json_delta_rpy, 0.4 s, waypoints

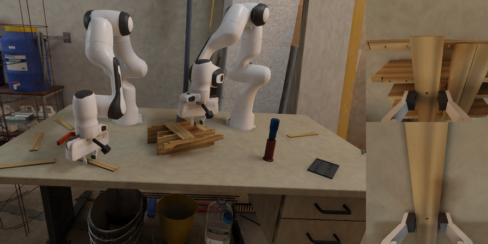R 577 -404 15, 0 0 -100, 91 -43 0, 31. L 419 54 143, 0 -1 -100, 44 -90 1, 30. Camera 1473 -35 515, -94 2 -33, 0 100 5

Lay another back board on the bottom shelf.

{"right": {"position": {"x": -0.1, "y": 0.1, "z": -0.1}, "grip": 0.00}, "left": {"position": {"x": -1.6, "y": -17.3, "z": -9.8}, "rotation": {"roll": -0.3, "pitch": -0.1, "yaw": 0.0}, "grip": 0.00}}
